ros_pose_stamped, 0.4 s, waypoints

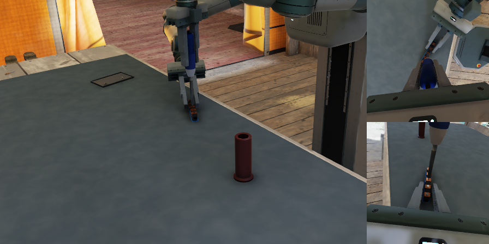R 599 -27 24, 35 77 -53, 91 -42 0, 26. L 611 2 181, 0 -1 -100, -97 -26 0, 33. Base. Camera 1254 1118 573, -43 -80 -42, -86 50 -6
right_pose: {position: {x: 0.5990, y: -0.0270, z: 0.0245}, orientation: {x: -0.736, y: -0.473, z: -0.408, w: 0.261}}
right_gripper: {position: 0.0256}
left_pose: {position: {x: 0.6114, y: 0.0024, z: 0.1809}, orientation: {x: 0.793, y: -0.610, z: 0.003, w: 0.002}}
left_gripper: {position: 0.0327}
base: {forward: 0.0000, left: 0.0000, turn_left: 0.000}

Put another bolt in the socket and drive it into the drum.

right_pose: {position: {x: 0.5992, y: -0.0248, z: 0.0215}, orientation: {x: -0.736, y: -0.472, z: -0.408, w: 0.262}}
left_pose: {position: {x: 0.6097, y: 0.0014, z: 0.1807}, orientation: {x: 0.793, y: -0.610, z: 0.003, w: 0.002}}
left_gripper: {position: 0.0228}
base: {forward: 0.0000, left: -0.0001, turn_left: 0.000}
